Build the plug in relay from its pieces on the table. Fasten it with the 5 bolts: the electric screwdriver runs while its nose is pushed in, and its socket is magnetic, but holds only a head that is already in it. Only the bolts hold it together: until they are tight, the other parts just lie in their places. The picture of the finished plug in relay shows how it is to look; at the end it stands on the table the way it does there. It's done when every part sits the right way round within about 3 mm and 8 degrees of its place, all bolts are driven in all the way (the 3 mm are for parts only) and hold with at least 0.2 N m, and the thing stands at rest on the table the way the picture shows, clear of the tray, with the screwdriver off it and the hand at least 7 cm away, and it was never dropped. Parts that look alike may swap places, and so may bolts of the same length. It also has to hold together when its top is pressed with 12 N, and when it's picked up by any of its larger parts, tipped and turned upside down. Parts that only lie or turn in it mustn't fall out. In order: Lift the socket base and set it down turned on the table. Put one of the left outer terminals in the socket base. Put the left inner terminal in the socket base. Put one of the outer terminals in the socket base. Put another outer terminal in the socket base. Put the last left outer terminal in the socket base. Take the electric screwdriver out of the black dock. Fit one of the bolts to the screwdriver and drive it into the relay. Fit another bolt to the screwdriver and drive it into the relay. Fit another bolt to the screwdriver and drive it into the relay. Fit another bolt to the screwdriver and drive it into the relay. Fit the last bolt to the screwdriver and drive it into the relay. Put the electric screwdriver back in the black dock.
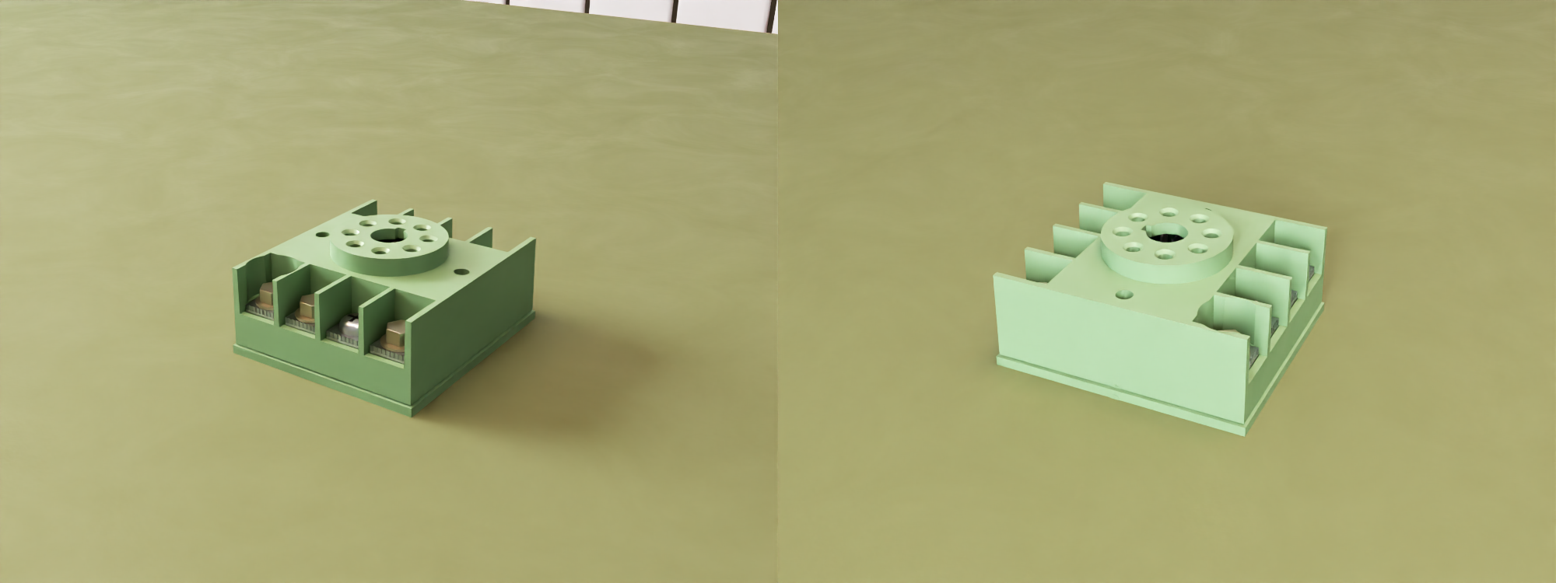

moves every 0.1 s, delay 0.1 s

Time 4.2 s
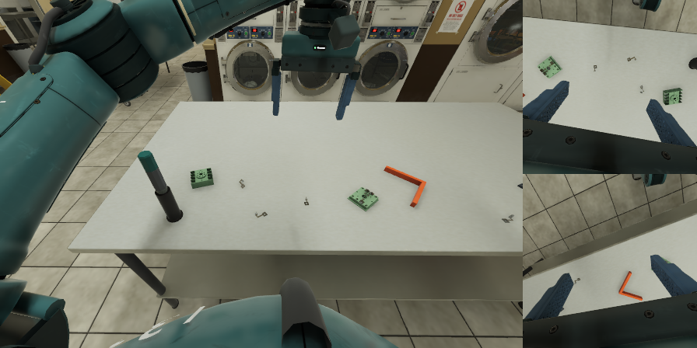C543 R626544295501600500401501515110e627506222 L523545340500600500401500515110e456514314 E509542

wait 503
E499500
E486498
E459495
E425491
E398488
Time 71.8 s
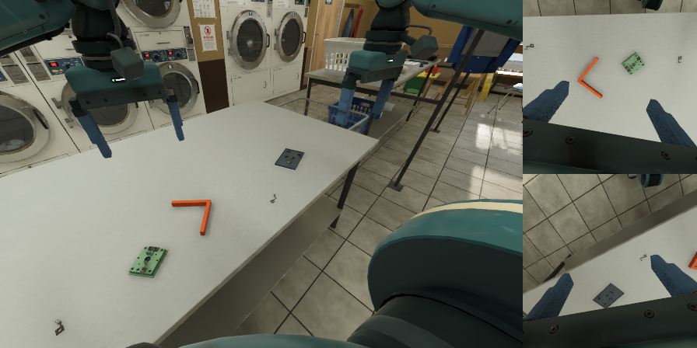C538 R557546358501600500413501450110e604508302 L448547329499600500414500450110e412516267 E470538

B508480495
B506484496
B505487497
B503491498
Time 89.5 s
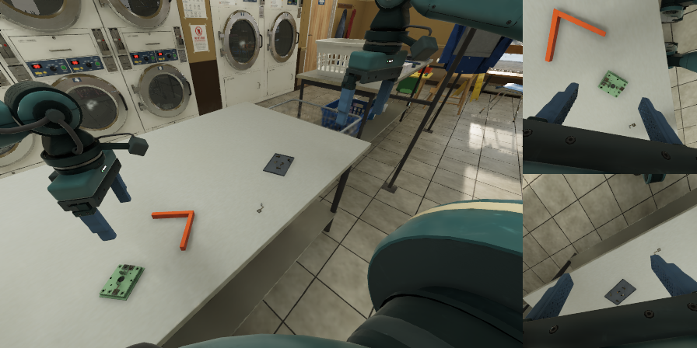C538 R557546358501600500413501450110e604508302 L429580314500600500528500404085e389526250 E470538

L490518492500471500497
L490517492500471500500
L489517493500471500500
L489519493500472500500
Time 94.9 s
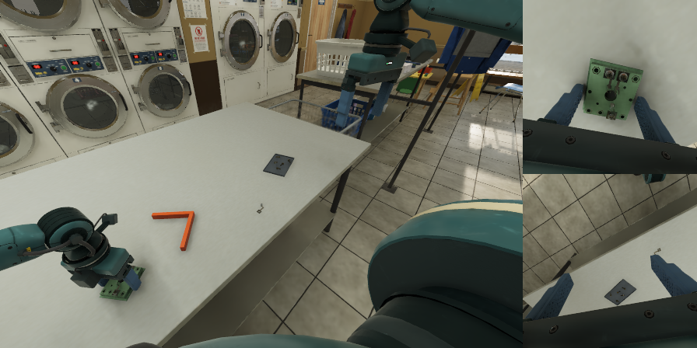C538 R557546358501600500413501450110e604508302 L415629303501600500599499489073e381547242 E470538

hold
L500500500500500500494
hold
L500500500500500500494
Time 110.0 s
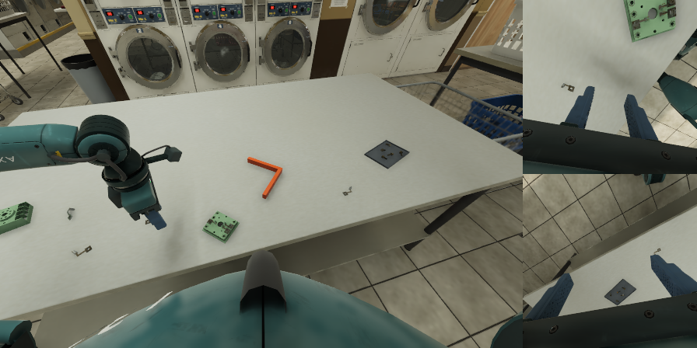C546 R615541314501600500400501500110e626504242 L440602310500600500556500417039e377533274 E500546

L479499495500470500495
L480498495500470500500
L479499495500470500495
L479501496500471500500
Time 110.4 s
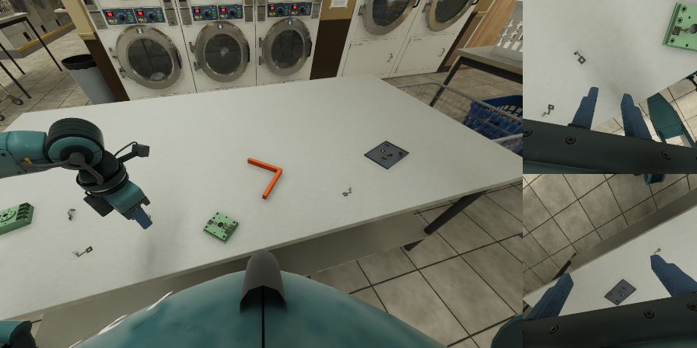C546 R615541314501600500400501500110e627504241 L431601308500600500587500451029e372535265 E500546

L479501496500471500494
L478501496500470500500
L478502495500470500496
L478503495500471501500
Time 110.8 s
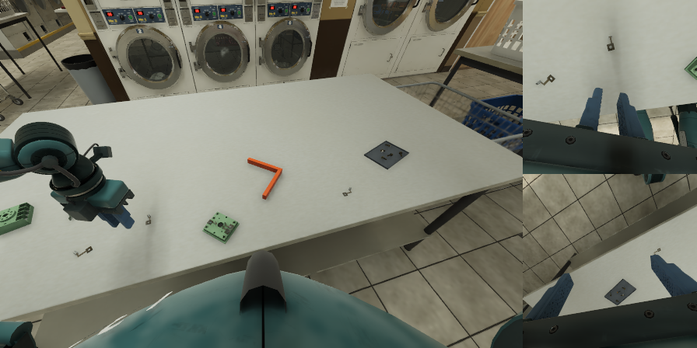C546 R615541314501600500400501500110e627504241 L421602306501600500600499495019e369537255 E500546

L478503495500472501500
L476504494500472500500
L474505494500472500500
L472506494500473500500
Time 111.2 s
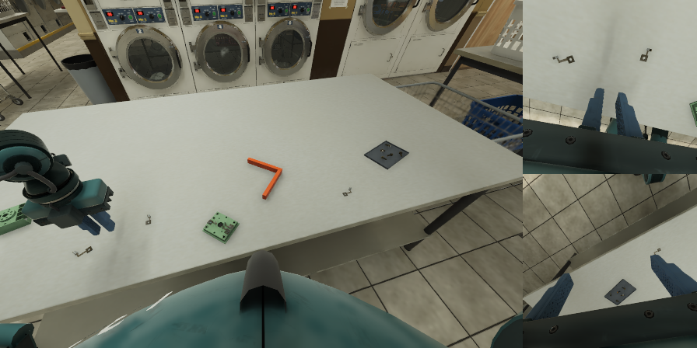C546 R615541314501600500400501500110e627504241 L413603304500600500595500532018e367539245 E500546

L472508494500475500500
L472512494500478500500
L472515494500482500500e500507482
L479519495500488500500
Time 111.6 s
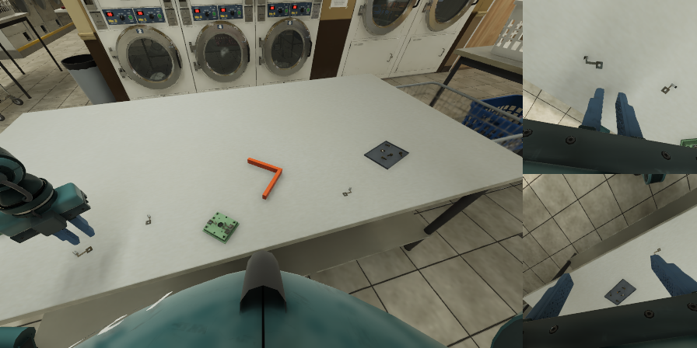C546 R615541314501600500400501500110e627504241 L399608301500600501573499568018e366541235 E500546

L488521496500494500500
L495519498
L498514499
L500508500500500501500
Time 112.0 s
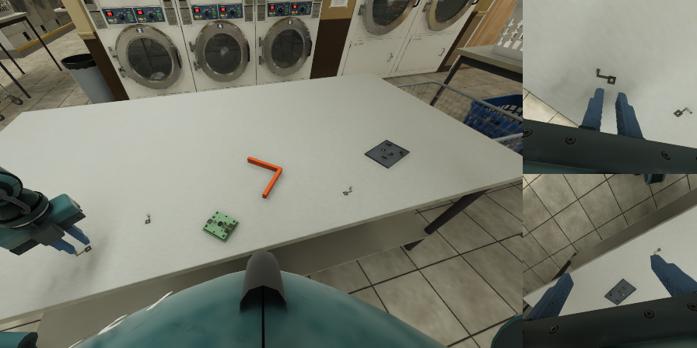C546 R615540314501600500400501500110e626503242 L394615299500600500567499574018e366541232 E500546

hold
L500500501500500500500
hold
hold
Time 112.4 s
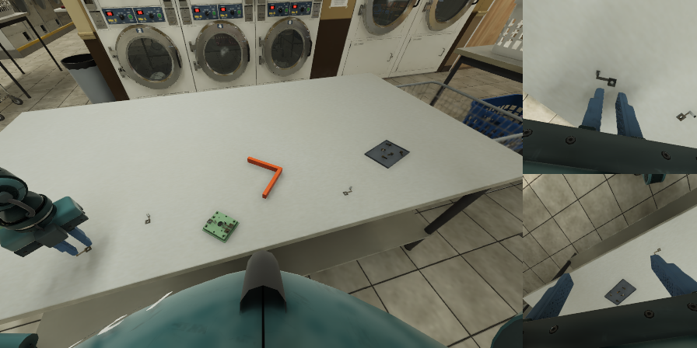C546 R615540314501600500400501500110e626503242 L394617299500600500567500574018e366541233 E500546

hold
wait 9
L501505499
L501510499
L500511500
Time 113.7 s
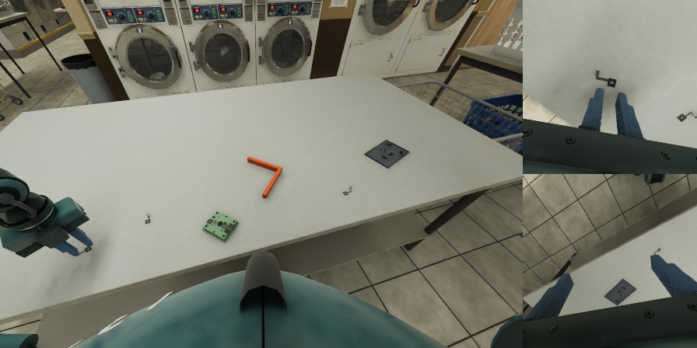C546 R615540314501600500400501500110e626503242 L394618299500600500567500574018e366541233 E500546

L500510500
L501508500
L501506500
L500504501
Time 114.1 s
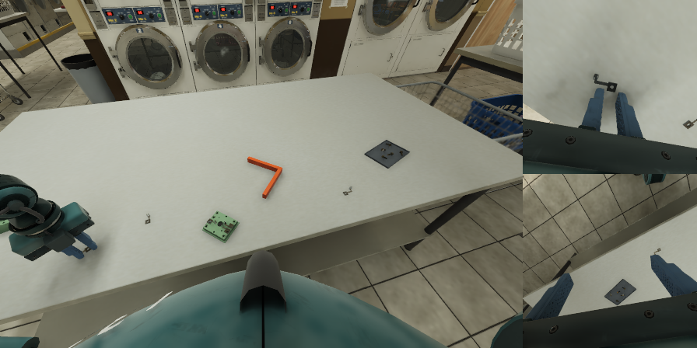C546 R615540314501600500400501500110e626503242 L394622299500600500567500574018e366541235 E500546

L500503500
L500502500
L500502500
hold
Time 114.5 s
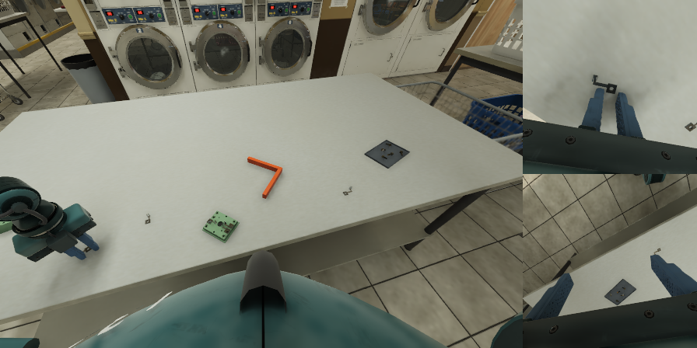C546 R615540314501600500400501500110e626503242 L394623299500600500567500574018e366541235 E500546

L500501500
hold
hold
hold
hold
hold
hold
hold
L500501500
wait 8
L500501500500500500497
hold
hold
hold
hold
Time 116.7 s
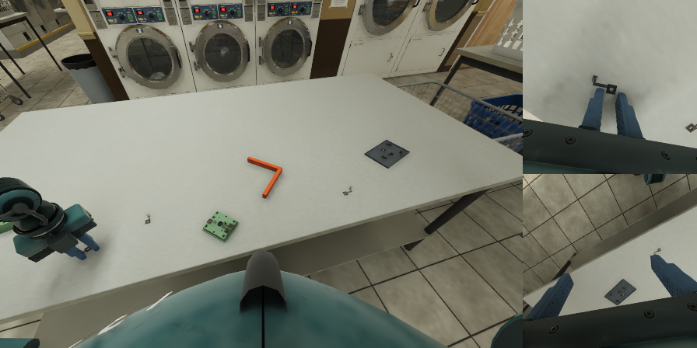C546 R615540314501600500400501500110e626503242 L394624299500600500567500574018e366541236 E500546

L500501500500500500497
hold
L500501500500500500497
hold
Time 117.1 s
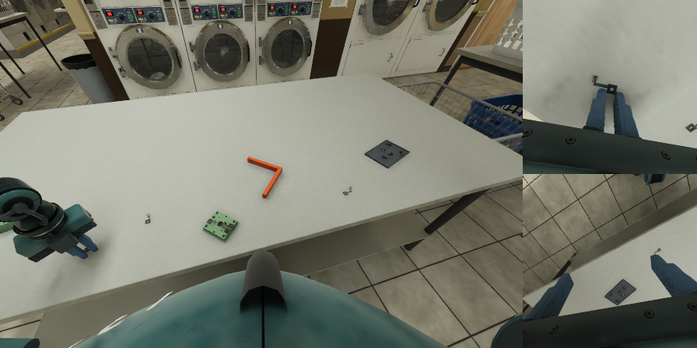C546 R615540314501600500400501500110e626503242 L394624299500600500567500574012e366541236 E500546

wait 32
L500499500
L500491500
L502482501
L510475501500502500500
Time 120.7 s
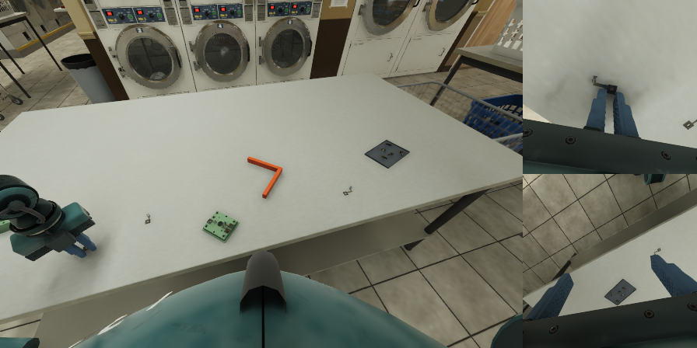C546 R615540314501600500400501500110e626503241 L394622299500600500567500574012e366541235 E500546

L519472502500505500500
L529474503500509500500
L536479503499513500500
L539484503499516500500
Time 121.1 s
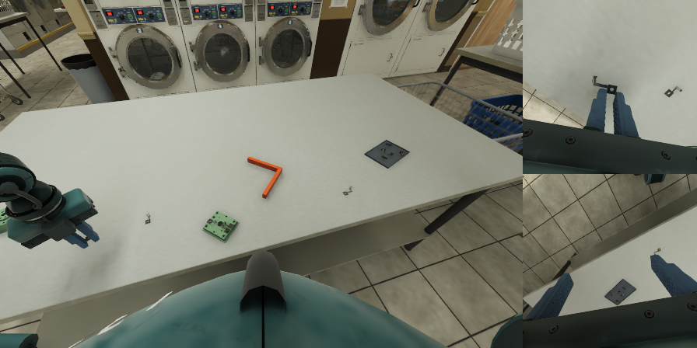C546 R615540314501600500400501500110e626503242 L404609301500600501574500567012e366541236 E500546

L539488503500519499500
L537491503500521499500
L536492504500521500500
L536494503500522500500e508493534
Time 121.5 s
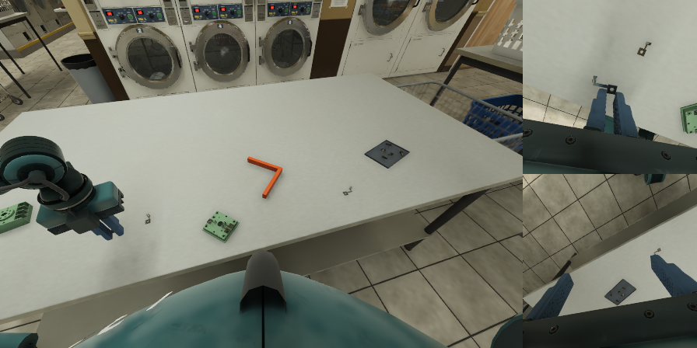C546 R615540314501600500400501500110e626503242 L421604302500600500590500543012e367540248 E500546

L536495502500523499500
L536496502500523499500
L536497502500522500500e515495536
Re498503500 L535498502500522500500
